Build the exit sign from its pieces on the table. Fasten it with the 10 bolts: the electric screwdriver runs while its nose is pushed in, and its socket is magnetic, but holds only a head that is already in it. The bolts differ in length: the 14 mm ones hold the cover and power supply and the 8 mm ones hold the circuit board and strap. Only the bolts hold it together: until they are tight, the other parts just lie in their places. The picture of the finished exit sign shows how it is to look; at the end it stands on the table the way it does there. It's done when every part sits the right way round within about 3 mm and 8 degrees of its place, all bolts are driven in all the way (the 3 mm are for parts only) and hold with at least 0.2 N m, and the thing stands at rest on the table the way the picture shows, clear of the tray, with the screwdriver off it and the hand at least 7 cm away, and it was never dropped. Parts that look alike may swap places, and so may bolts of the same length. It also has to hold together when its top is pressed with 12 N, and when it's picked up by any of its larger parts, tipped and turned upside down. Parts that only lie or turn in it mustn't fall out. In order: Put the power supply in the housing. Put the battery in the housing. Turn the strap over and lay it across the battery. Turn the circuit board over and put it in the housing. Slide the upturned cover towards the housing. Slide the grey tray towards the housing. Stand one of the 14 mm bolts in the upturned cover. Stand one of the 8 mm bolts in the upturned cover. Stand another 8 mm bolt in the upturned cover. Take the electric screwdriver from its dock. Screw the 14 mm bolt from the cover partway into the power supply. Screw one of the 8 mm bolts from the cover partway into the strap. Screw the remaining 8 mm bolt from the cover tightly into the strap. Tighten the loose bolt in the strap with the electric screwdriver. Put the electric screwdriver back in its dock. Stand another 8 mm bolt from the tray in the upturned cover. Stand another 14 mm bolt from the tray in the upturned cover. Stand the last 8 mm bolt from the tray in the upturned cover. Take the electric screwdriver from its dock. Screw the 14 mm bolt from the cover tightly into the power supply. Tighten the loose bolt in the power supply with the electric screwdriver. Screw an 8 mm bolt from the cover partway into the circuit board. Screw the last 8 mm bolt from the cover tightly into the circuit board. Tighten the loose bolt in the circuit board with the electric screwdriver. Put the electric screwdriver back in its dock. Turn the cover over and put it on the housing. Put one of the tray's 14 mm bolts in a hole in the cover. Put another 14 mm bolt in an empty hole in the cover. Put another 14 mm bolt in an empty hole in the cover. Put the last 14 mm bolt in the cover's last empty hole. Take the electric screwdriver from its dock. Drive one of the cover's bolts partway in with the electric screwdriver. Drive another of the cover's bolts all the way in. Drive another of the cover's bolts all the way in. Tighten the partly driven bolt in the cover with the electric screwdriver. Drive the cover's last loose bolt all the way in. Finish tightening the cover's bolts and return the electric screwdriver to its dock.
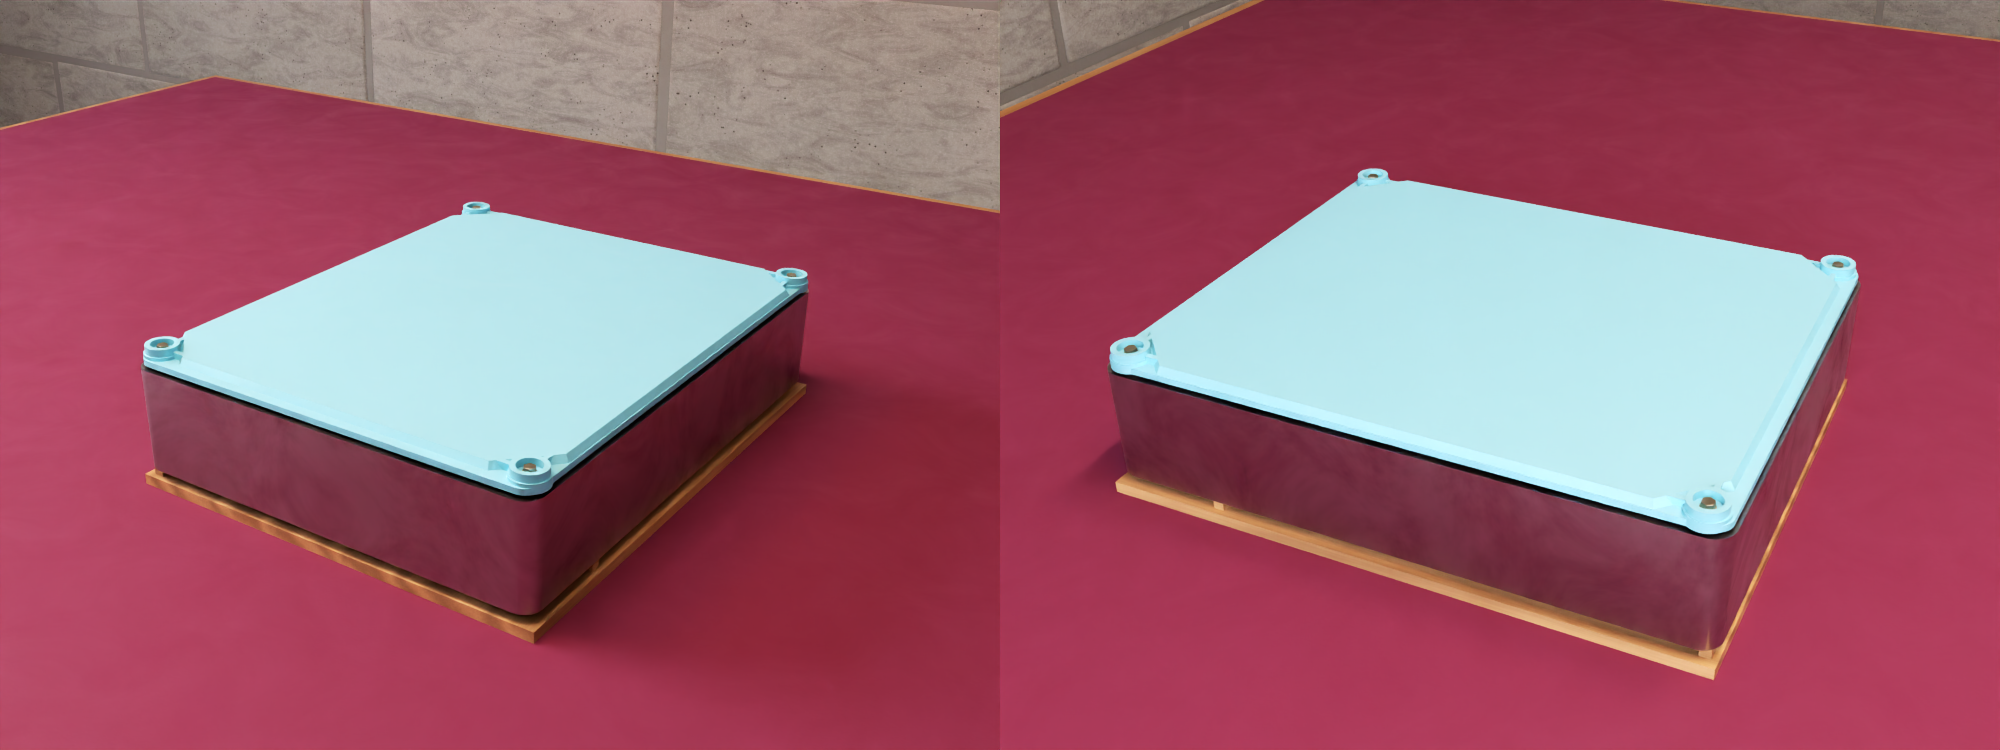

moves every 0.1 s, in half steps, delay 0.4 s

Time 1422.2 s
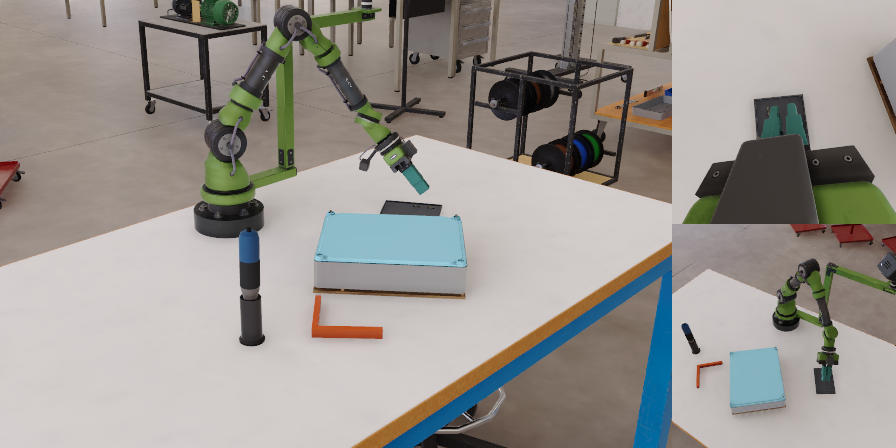C523 R558688743566571477476491403011e479583736

hold
hold
hold
hold
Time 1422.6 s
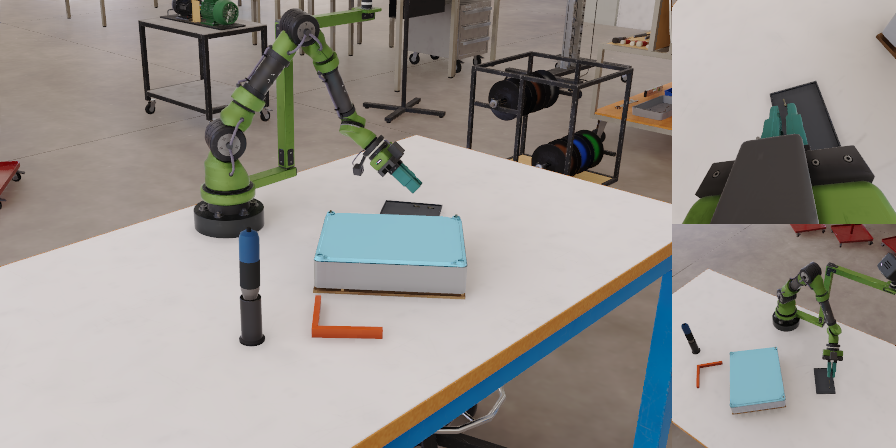C523 R556689749573564476468500405011e483586736

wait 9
R500506500
R500516498e515510494
R501524498
R503526497e528520489
R501526498e529520485
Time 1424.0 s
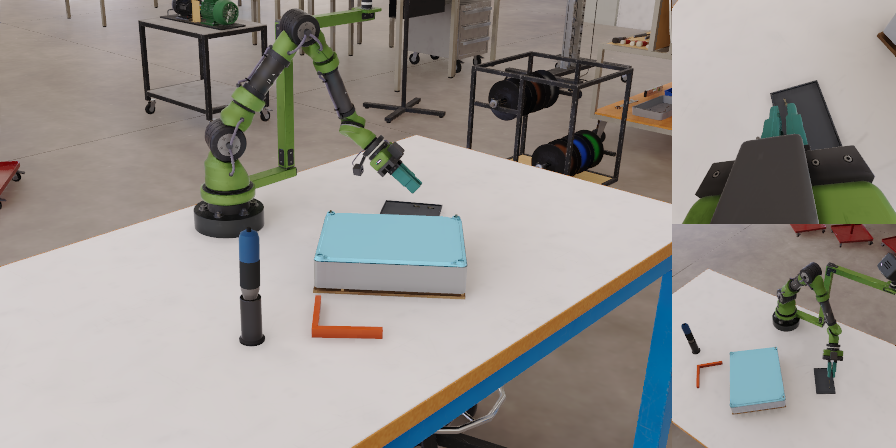C523 R556689749573564476468500405011e483586736

R500522498
R500516500e515512494
hold
hold
